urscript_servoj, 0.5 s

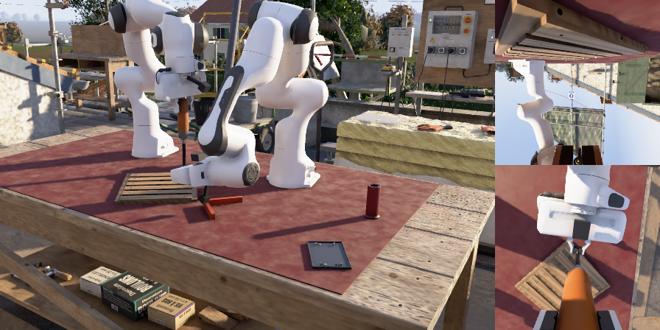R joints 30 23 29 92 -10 65 -27, 451 189 1080, 0 5 -100, 100 -4 0, 34. L joints -27 28 22 138 68 77 19, 451 201 883, -16 -97 -15, 99 -17 0, 8. Camera 1625 1195 1341, -80 -52 -28, -55 84 1
servoj([0.5257, 0.4085, 0.4979, 1.6091, -0.1807, 1.1260, -0.4768]) # right
rq_move(146) # right
servoj([-0.4739, 0.4801, 0.3856, 2.4129, 1.1853, 1.3490, 0.3251]) # left
rq_move(231) # left

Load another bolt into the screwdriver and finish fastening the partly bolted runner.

servoj([0.5217, 0.3871, 0.5028, 1.6090, -0.1676, 1.1449, -0.4764]) # right
rq_move(176) # right
servoj([-0.4995, 0.4660, 0.3516, 2.3992, 1.1340, 1.3770, 0.3443]) # left
rq_move(227) # left
